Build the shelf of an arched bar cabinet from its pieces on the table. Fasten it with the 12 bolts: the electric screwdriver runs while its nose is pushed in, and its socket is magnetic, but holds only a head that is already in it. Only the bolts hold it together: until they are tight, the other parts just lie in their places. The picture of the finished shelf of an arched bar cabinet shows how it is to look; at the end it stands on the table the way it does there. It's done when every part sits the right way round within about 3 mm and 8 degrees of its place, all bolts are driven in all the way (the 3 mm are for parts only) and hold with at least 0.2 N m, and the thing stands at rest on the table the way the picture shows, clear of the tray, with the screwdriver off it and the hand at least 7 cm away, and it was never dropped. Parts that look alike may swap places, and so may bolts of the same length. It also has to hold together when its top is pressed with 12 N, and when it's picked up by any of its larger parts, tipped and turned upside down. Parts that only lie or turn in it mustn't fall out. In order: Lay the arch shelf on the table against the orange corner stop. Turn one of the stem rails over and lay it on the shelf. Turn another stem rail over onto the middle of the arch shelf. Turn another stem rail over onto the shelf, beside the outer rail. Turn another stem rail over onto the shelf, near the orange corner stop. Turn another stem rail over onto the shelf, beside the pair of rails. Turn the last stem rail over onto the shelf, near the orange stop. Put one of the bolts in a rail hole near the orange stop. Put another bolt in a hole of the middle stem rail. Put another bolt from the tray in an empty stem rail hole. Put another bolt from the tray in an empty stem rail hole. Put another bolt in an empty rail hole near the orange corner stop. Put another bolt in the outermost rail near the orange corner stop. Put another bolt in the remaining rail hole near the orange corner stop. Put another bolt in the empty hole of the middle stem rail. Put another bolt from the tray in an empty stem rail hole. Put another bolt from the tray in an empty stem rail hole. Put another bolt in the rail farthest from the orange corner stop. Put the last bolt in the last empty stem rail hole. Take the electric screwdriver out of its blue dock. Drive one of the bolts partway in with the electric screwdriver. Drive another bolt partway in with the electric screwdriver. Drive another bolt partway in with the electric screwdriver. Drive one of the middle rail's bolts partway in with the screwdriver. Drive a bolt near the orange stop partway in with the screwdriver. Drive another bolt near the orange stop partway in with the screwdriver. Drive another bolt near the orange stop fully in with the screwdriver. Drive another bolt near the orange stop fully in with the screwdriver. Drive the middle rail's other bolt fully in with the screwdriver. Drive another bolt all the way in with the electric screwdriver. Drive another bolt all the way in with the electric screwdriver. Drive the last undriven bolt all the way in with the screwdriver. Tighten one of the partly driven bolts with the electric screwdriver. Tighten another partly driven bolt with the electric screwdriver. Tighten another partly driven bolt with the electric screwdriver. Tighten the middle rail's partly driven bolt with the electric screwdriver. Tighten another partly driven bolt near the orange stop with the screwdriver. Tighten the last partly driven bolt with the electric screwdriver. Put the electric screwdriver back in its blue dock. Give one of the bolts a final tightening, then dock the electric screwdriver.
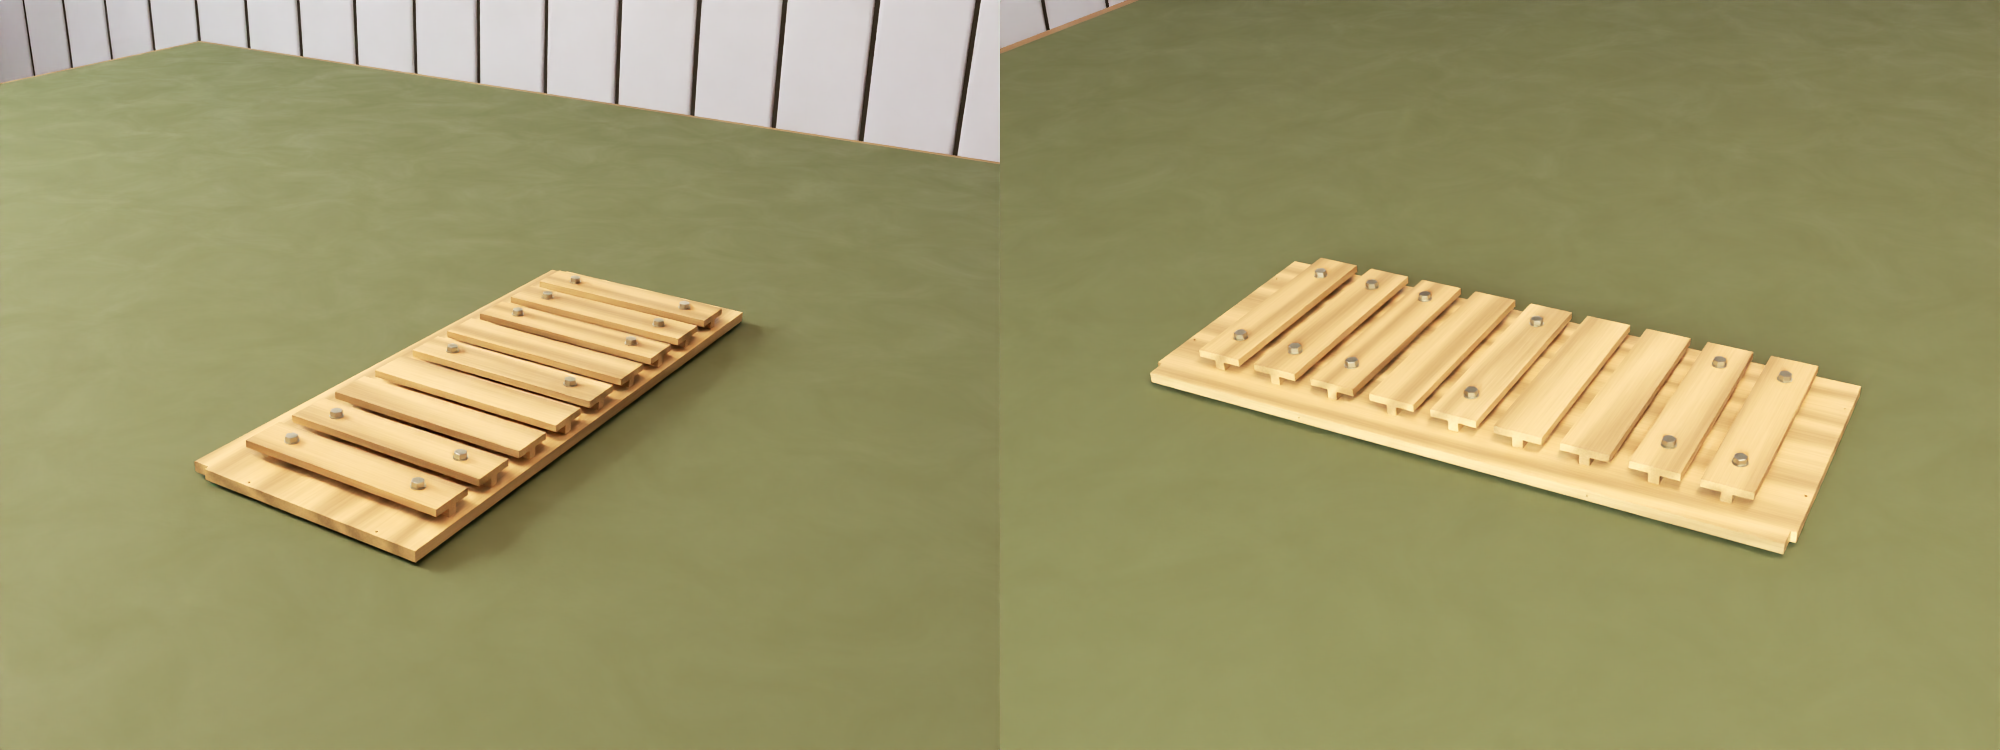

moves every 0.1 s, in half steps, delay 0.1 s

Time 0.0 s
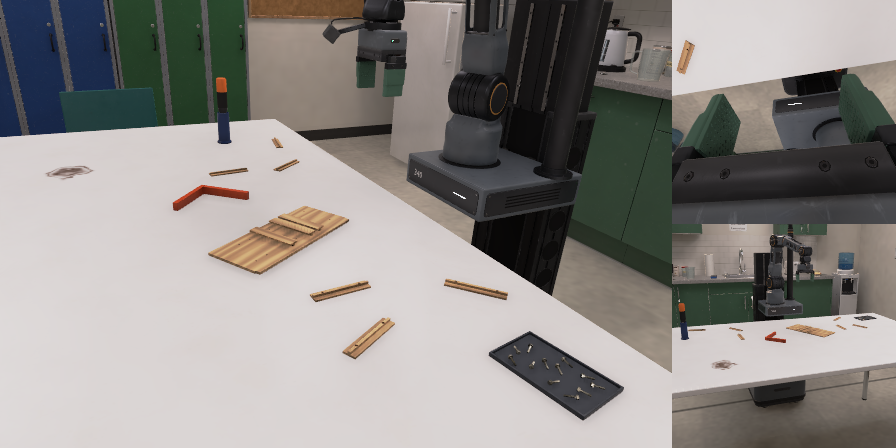C524 R522542505500600500457500590094e582474562

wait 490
R500496500
R500486500e500486500
R500474500e500472500
R500468500e500466500
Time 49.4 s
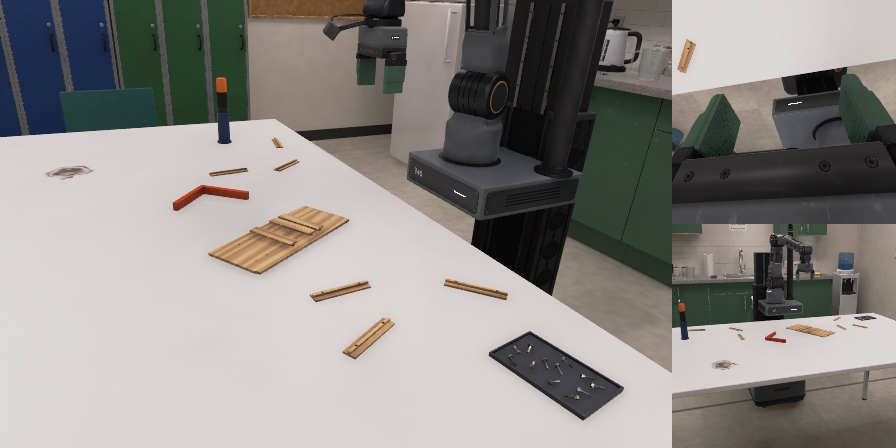C524 R522538505500600500457500590094e582471562

R500476500
Re500488500
hold
hold
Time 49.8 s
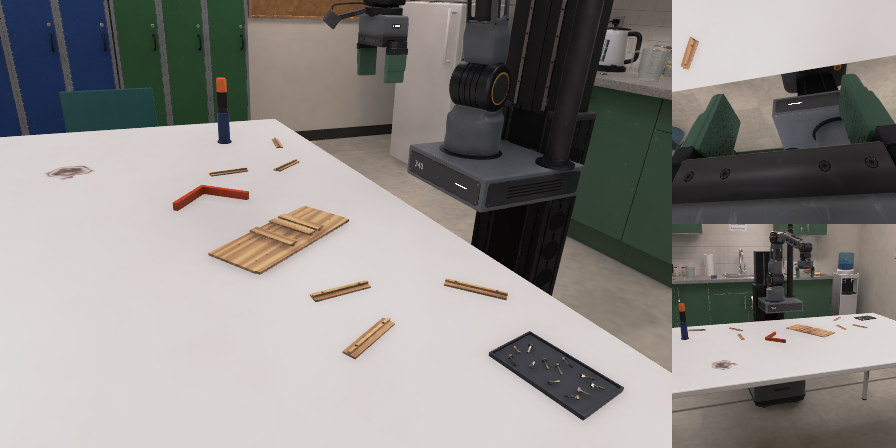C524 R522535505500600500457500590094e582467562

hold
hold
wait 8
R498504499500502500500
R491512497500506500500
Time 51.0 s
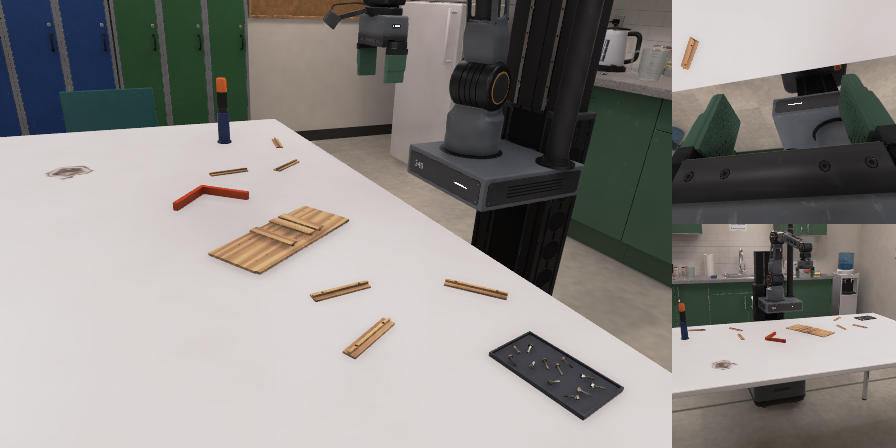C524 R522536505500600500457500590094e582467562

R479526494500512500494
R467546487500520500500
R455564482500526500483
R445574477500532500500
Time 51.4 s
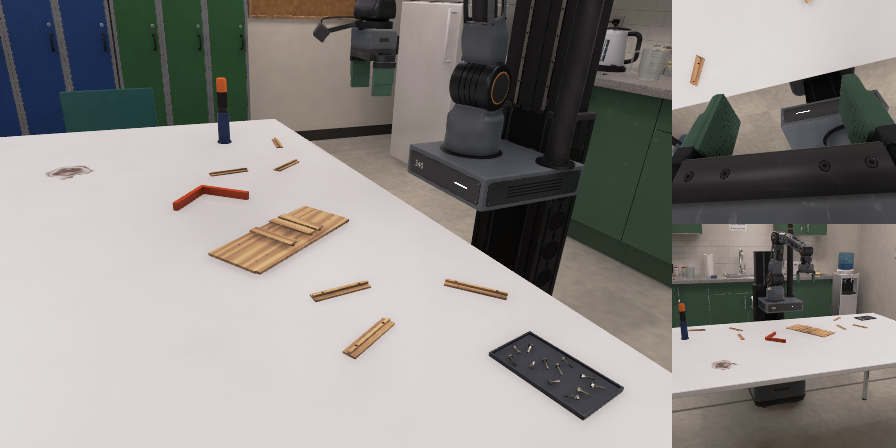C524 R515545502500600500470500595094e575469556

R442580476500534500472
R442582474500534500500
R440582475499536502477
R440582475499536502500
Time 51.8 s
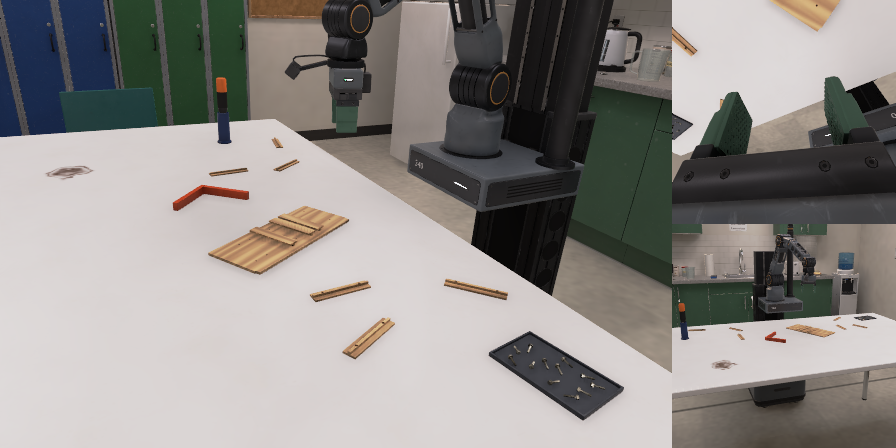C524 R502563496501600500496500600060e561476545

R440582476498536501484
R440582475500536500500
R440582475501534502490
R440582475499534502500
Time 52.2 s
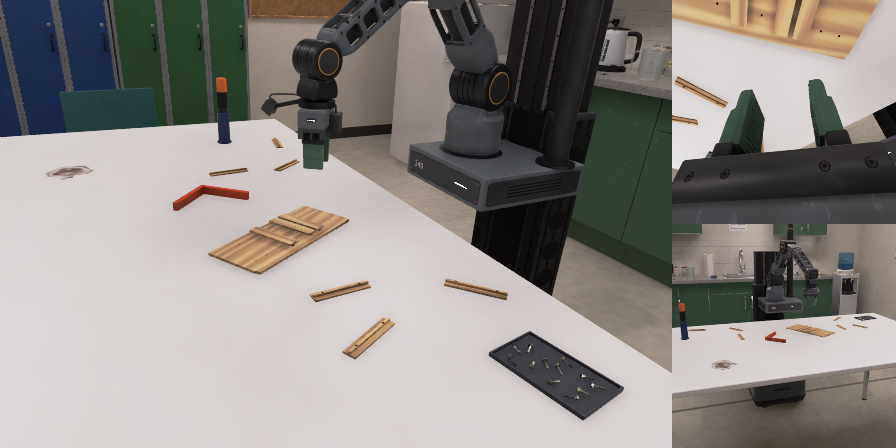C524 R489581491501600500523499597036e547488536

R440580475499536502500
R440580476500536500500
R445574477500532500500
R455562482499526502500
